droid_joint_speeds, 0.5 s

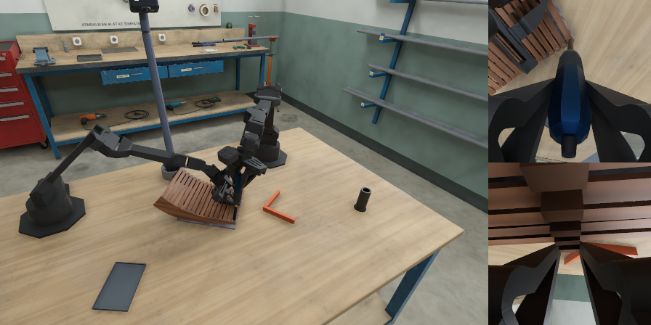R joints 69 47 61 -26 31 36, 348 147 51, 45 54 -71, -77 64 0, 17. L joints 41 24 63 10 82 -32, 424 102 197, 3 -26 -96, 96 28 -5, 27. Camera 1048 -253 751, -72 43 -54, 49 87 4

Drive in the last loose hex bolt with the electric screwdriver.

[0.00, 0.00, 0.00, 0.00, 0.00, 0.00, 0.90, 0.00, 0.02, 0.00, 0.01, -0.01, 0.00, 0.74]
